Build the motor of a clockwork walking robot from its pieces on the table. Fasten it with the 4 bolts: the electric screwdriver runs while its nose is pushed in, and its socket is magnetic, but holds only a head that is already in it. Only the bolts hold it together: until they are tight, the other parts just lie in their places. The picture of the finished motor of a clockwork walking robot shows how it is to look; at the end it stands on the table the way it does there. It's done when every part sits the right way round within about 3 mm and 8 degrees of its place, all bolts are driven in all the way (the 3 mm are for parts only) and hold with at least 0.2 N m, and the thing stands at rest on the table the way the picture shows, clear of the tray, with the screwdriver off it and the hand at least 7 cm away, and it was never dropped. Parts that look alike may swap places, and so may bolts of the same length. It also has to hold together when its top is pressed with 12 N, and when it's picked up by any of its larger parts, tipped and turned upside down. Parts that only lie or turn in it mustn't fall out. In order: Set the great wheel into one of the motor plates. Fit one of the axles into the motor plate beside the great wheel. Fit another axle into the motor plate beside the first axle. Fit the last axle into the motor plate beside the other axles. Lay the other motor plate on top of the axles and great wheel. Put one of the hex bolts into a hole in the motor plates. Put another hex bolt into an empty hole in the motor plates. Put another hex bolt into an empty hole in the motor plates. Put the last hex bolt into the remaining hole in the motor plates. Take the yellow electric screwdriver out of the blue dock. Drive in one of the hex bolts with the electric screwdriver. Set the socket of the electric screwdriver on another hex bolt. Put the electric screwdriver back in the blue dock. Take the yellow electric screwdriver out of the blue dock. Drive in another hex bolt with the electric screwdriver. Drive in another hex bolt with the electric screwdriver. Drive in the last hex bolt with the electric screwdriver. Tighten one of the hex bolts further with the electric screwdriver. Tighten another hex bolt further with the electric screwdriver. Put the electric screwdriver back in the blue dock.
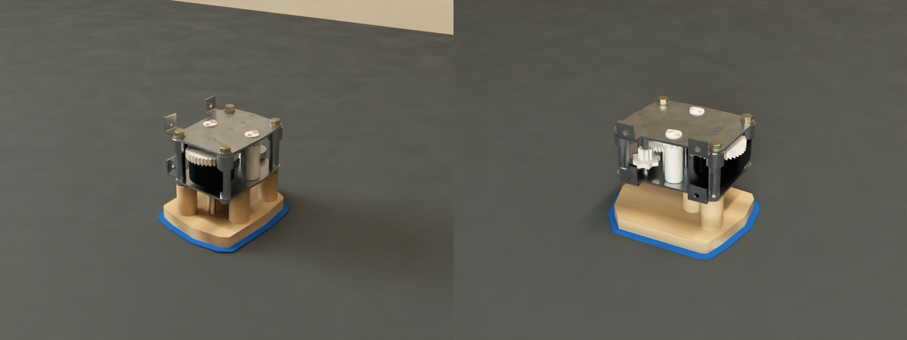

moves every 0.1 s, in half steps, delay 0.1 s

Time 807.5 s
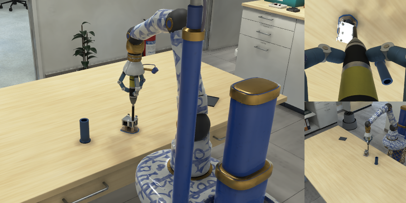C525 R486670627496600498434495425029t500477632i523511632m483508632e528578564

hold
hold
hold
R500496500
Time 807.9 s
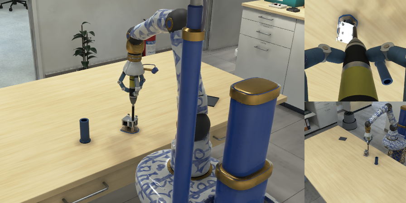C525 R486670627496600498434495425029t500477632i523511632m483508632e528578564

R500490500
R500488500t500517487
hold
hold
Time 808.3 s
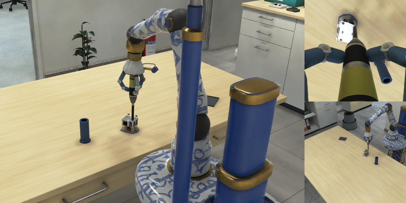C525 R486669627495600498434495425029t500477632i523511632m483508632e528578564

hold
hold
hold
hold
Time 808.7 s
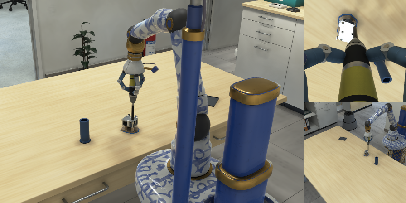C525 R486669627495600497434495425029t500477632i523511632m483508632e528578564

hold
hold
hold
hold
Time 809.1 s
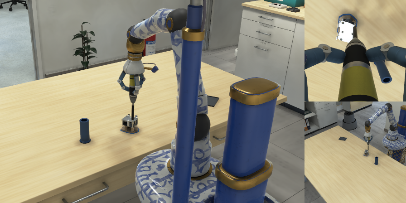C525 R486669627495600497434495425029t500477632i523511632m483508632e528578564

hold
hold
hold
hold
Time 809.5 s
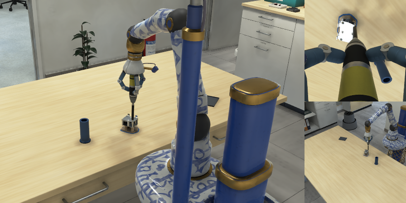C525 R486669628495600497434495425029t500477632i523511632m483508632e528578564

hold
Rm515492490
hold
Ri480486484
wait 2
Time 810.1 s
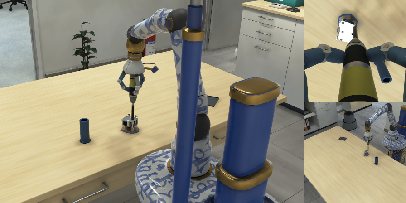C525 R486669627495600497434495425029t500477632i523511632m483508632e528578564

hold
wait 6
R500500500
R500502500
R500504500
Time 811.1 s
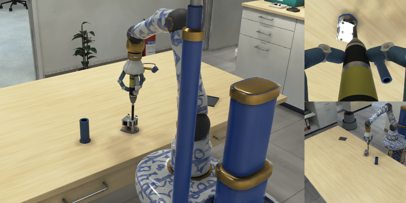C525 R486669628495600497434495425029t500477632i523511632m483508632e528578564

hold
R502502498
R502502498
R500502500
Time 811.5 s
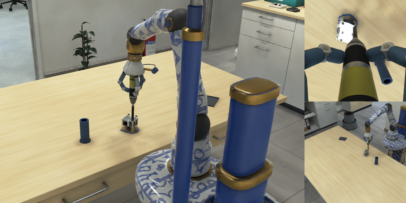C525 R486670627495600498434495425029t500477632i523511632m483508632e528578564

R500502500
hold
hold
hold
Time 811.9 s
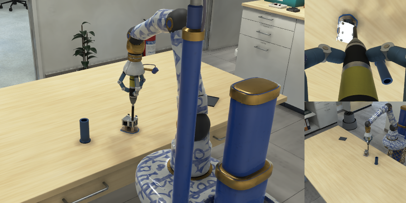C525 R486670627495600498434495425029t500477632i523511632m483508632e528578564

hold
hold
hold
hold
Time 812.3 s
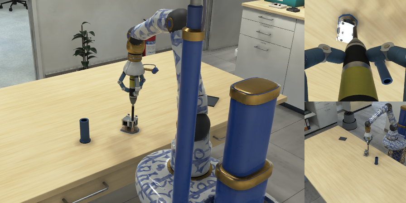C525 R486670627495600498434495425029t500477632i523511632m483508632e528578564

hold
hold
hold
hold
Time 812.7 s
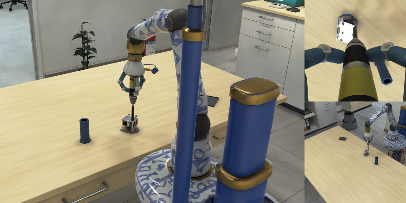C525 R486670627495600498434495425029t500477632i523511632m483508632e528578564

hold
Rm515492490
hold
hold
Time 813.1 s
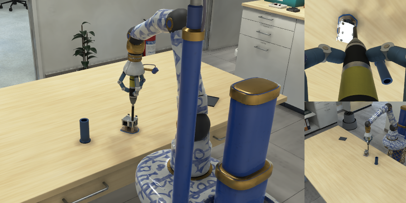C525 R486670627495600498434495425029t500477632i523511632m483508632e528578564

hold
hold
hold
hold
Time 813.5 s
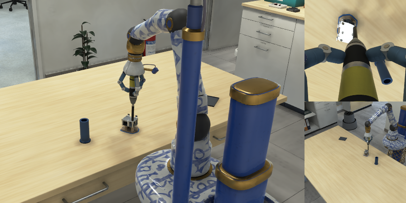C525 R486670627495600498434495425029t500477632i523511632m483508632e528578564

hold
hold
hold
hold
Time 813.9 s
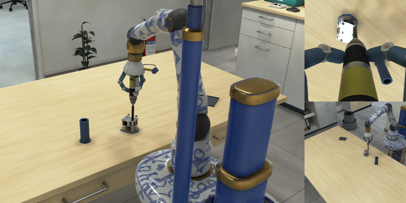C525 R486670627495600498434495425029t500477632i523511632m483508632e528578564

hold
hold
R500498500
R500492500
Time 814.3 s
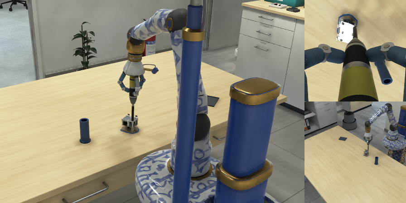C525 R486670627495600498434495425029t500477632i523511632m483508632e528578564

R500490500
hold
hold
hold
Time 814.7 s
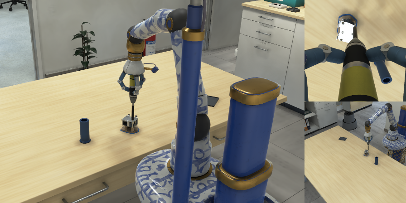C525 R486669627495600497434495425029t500477632i523511632m483508632e528578564

R502496500
hold
hold
hold
hold
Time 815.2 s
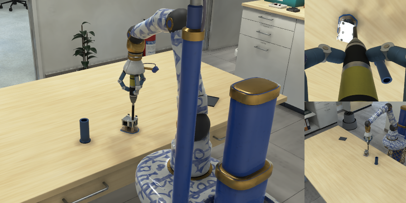C525 R486669628495600497434495425029t500477632i523511632m483508632e528578564

hold
hold
hold
hold
hold
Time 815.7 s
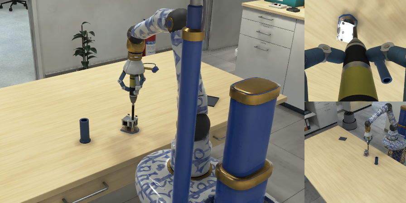C525 R486669628495600497434495425029t500477632i523511632m483508632e528578564

hold
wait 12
R500498500
R500500500
R500502500
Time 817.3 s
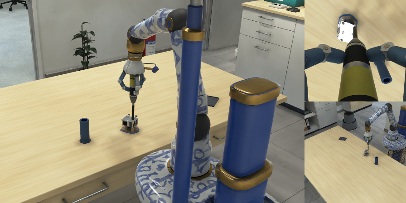C525 R486669628495600497434495425029t500477632i523511632m483508632e528578564

R500504500
R500504500m514493491
R500502498
R500502498
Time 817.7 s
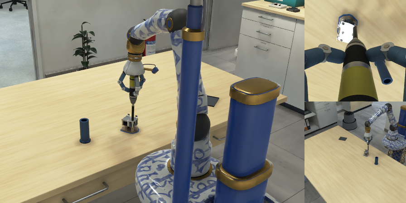C525 R486670628495600497434495425029t500477632i523511632m483508632e528578564

hold
R500502500
hold
hold
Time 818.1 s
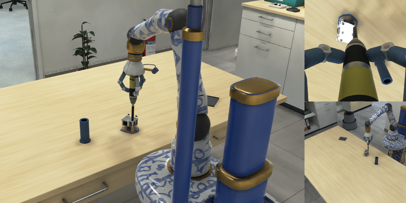C525 R486670627495600498434495425029t500477632i523511632m483508632e528578564

hold
hold
hold
hold
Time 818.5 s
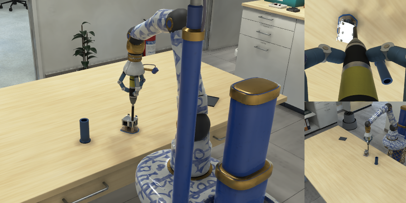C525 R486670628495600498434495425029t500477632i523511632m483508632e528578564

hold
hold
hold
hold
